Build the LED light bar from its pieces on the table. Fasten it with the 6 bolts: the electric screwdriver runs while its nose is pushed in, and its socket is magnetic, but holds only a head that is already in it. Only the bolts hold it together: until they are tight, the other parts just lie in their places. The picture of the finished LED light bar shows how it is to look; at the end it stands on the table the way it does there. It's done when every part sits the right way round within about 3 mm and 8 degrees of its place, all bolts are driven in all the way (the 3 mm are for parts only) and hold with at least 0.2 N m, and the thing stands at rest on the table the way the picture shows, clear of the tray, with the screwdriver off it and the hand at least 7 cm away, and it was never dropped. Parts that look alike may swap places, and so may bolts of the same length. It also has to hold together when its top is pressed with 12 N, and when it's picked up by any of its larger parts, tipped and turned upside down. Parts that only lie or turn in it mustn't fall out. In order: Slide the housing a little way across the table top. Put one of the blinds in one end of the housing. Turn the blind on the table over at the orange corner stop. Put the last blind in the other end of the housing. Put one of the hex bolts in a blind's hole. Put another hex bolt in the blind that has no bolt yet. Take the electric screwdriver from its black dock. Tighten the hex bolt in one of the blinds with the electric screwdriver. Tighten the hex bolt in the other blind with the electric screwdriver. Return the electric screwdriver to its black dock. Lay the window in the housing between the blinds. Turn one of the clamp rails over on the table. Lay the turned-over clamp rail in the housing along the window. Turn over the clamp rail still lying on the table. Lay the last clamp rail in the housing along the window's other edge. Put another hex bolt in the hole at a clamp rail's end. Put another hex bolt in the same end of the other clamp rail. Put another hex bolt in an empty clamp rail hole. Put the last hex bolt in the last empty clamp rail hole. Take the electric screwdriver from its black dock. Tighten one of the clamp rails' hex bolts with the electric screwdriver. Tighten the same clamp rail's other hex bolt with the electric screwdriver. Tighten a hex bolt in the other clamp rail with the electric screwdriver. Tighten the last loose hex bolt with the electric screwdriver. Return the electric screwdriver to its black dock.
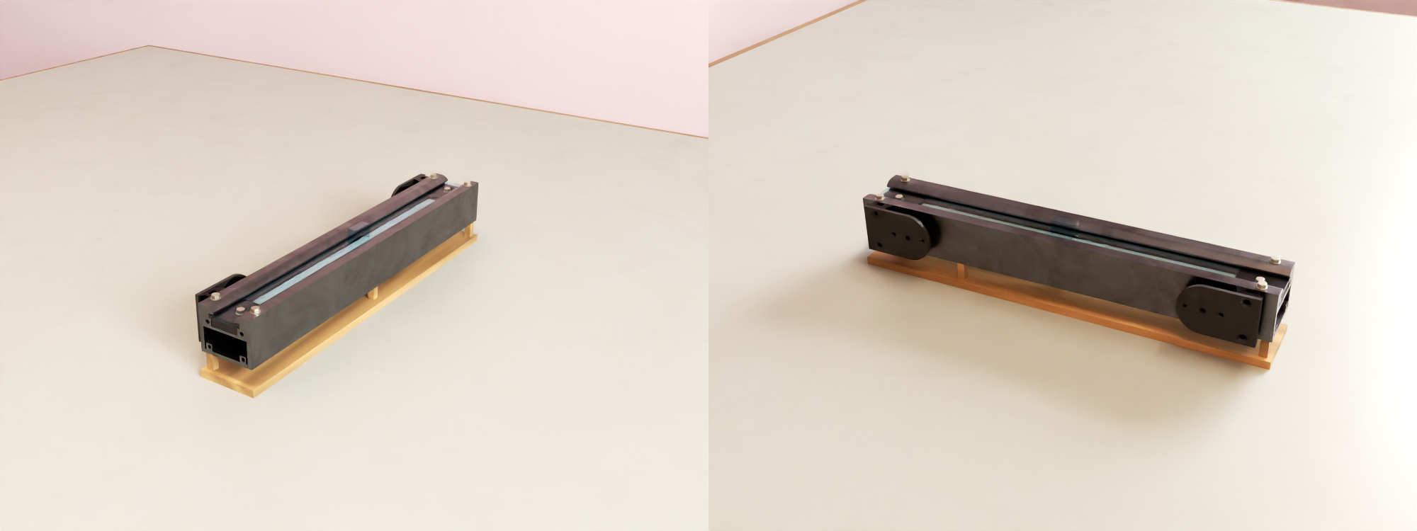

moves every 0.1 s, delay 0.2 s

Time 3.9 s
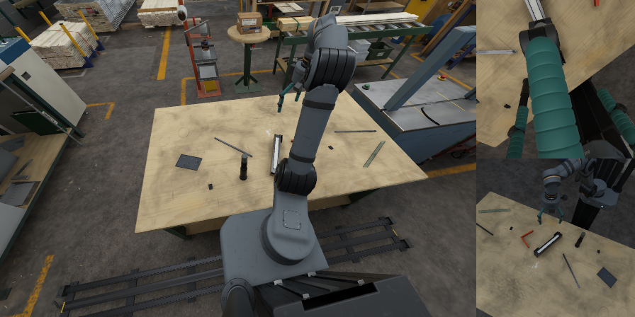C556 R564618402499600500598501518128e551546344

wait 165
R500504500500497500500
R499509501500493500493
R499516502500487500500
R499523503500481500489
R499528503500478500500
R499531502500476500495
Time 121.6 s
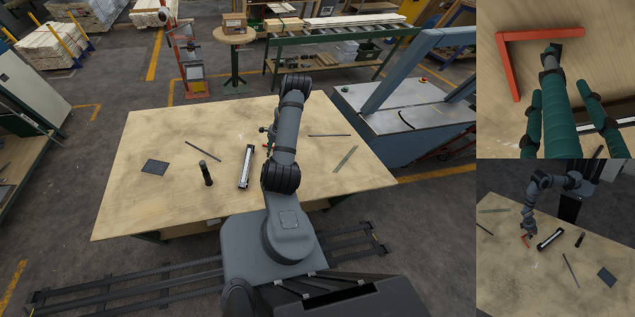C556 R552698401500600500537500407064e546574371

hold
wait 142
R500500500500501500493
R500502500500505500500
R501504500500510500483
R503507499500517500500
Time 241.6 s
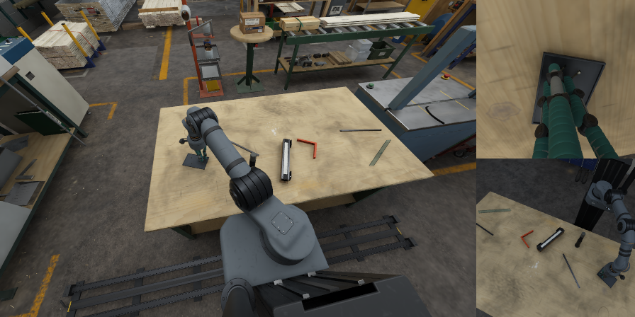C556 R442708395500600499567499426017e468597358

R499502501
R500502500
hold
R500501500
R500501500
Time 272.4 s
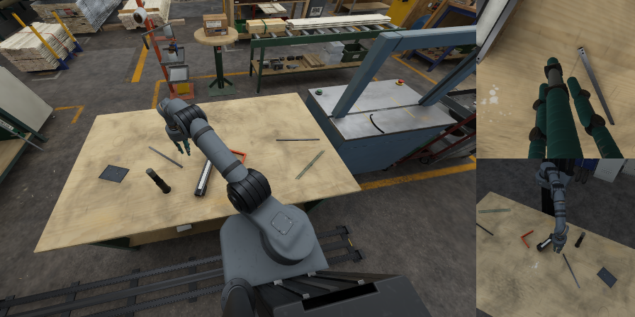C556 R424683390500600499470499405035e461588349

hold
B500501500
B500505500
B500512500
B500521500
B500530500
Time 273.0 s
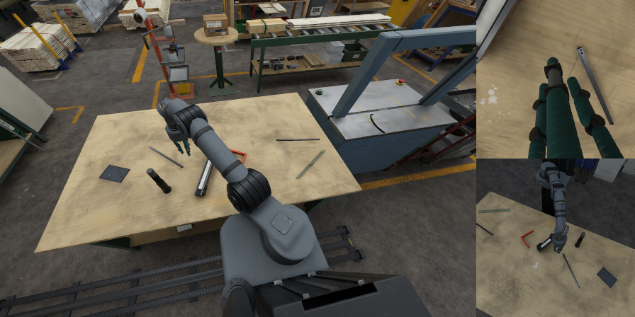C556 R423683390499600499470499405035e461588349

B500538500
B500545500
B500551500
B500556500
B499562500
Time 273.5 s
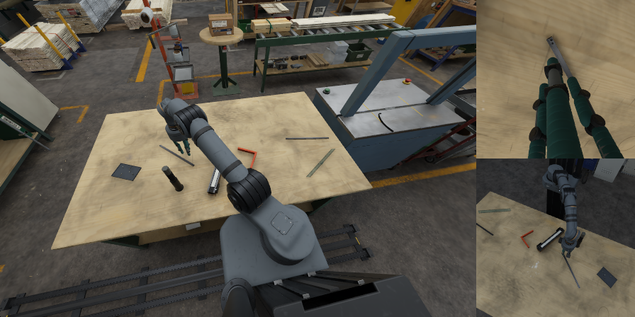C556 R424683390499600499470499405035e463588349

B499565500
B500567500
B500569500
B500569500
B500569501
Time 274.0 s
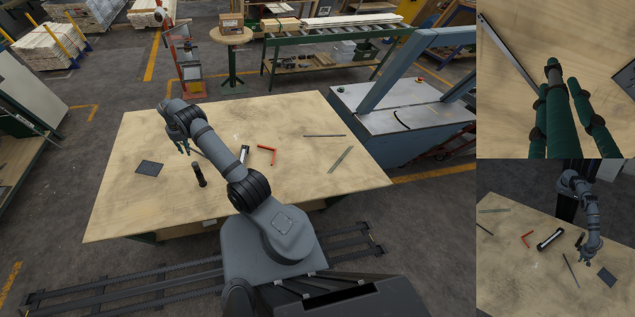C556 R424683390499600499470499405035e464588350

B500568501
B500565500
B500561500
B500557500
B500551500
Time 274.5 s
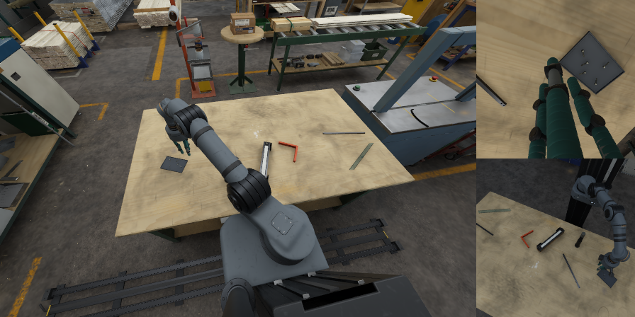C556 R424683390500600499470499405035e465588350

B500545500
R501500500500500500500 B500538500
B500530500
B500523500
B500515500
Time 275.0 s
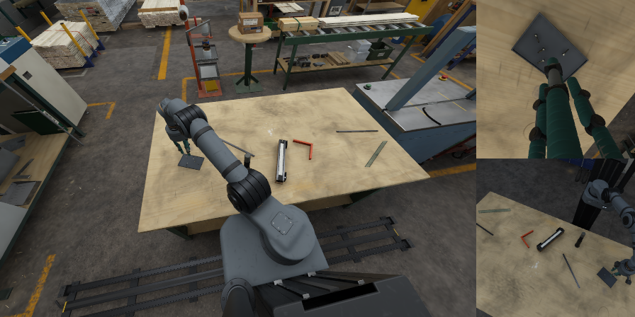C556 R424683390500600499470499405035e463588349

hold
hold
hold
hold
hold
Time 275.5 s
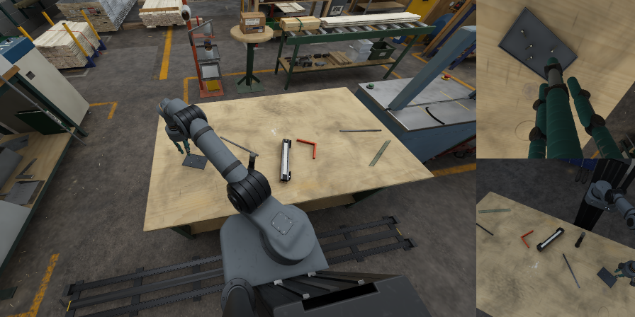C556 R424683390500600499470499405035e460589349

hold
hold
hold
hold
hold
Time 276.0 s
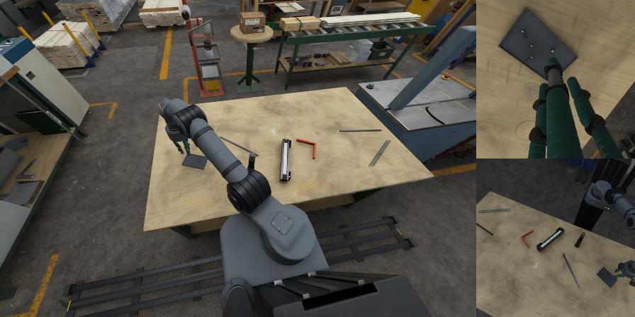C556 R424683390500600499470499405035e460588349

hold
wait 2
R500502500
R500509500
R500518500
R501525500
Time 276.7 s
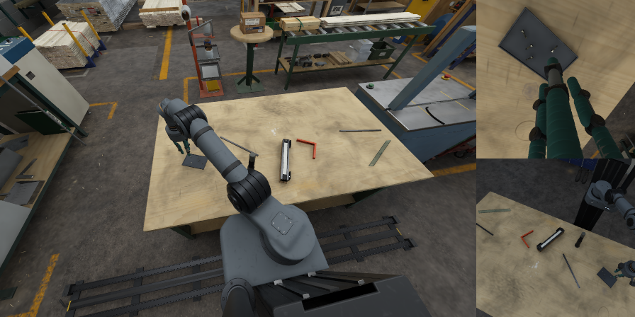C556 R424684390500600499470499405035e461589349

R502529501
R501531501
R500531501
R500526501
R501519501
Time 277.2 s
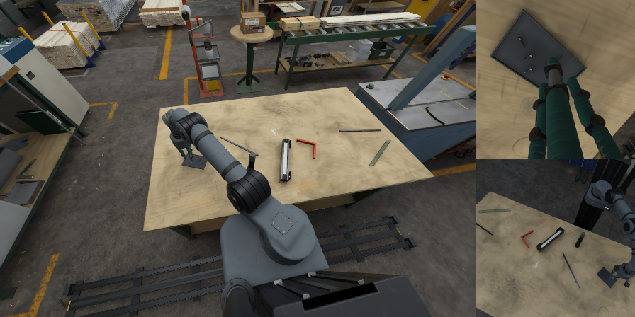C556 R424699390500600499470499405035e459597351

R500510500
hold
hold
hold
hold
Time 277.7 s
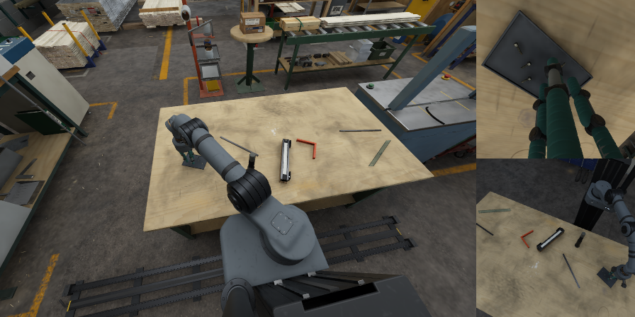C556 R424706390500600499470499405035e459604351

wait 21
R500500500500500500483
R501502501
R501503501
R500503501500499500500
R499502501
R500503500
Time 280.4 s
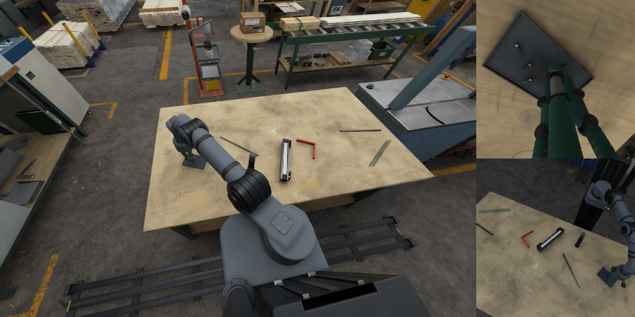C556 R425706390500600499470499405017e459605351

R500505500
R500505500
R500504501
R500503501
R500503500
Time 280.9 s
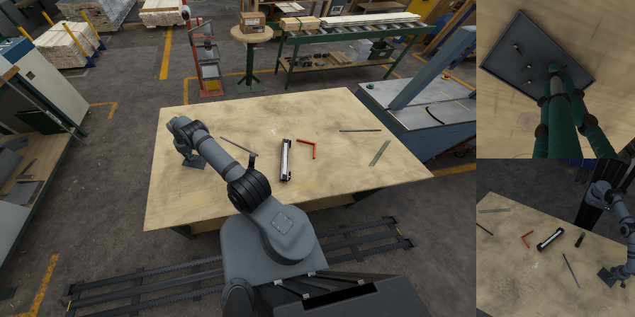C556 R425708390500600499471499404018e459607351

hold
R500501500
R501502500
hold
R500501500
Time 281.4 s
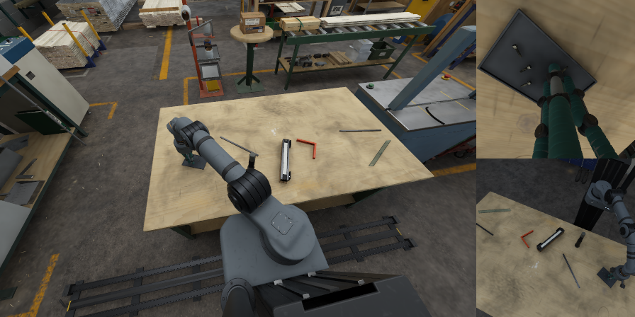C556 R425710390500600499471499404018e459608352

R500501500
R500502500
hold
R500500500
hold
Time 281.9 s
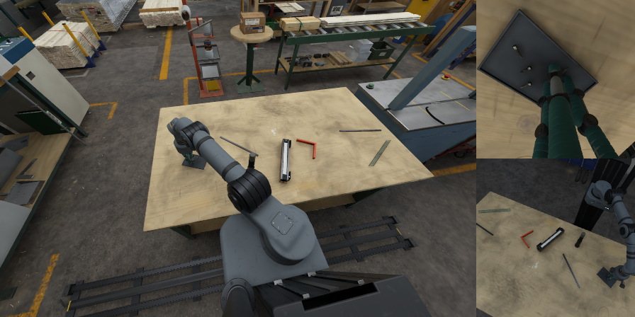C556 R425710391500600499471499404018e459609352

hold
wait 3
R500500500500500500491
hold
hold
hold
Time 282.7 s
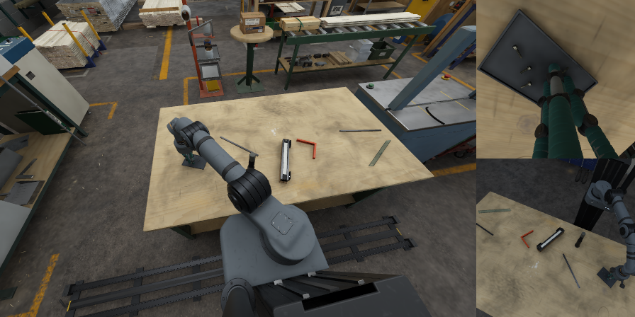C556 R425710390500600499471499404017e459609352

hold
hold
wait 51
R500499500
R500491500
R500481500
